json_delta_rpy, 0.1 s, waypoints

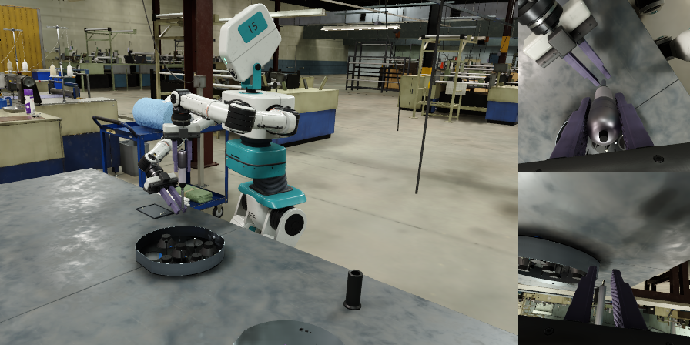R 416 84 836, -24 80 -55, -96 -29 0, 22. L 410 97 1001, 1 0 -100, -98 20 -1, 36. Base. Camera 932 1531 1409, -49 -83 -27, -86 50 3

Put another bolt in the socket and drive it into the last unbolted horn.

{"right": {"position": {"x": 0.9, "y": -4.9, "z": 0.7}}, "left": {"position": {"x": 0.4, "y": 0.3, "z": 5.2}, "rotation": {"roll": 0.0, "pitch": -0.2, "yaw": -0.7}, "grip": 0.00}, "base": {"forward": -0.1, "left": 0.1, "turn_left": 0.0}}
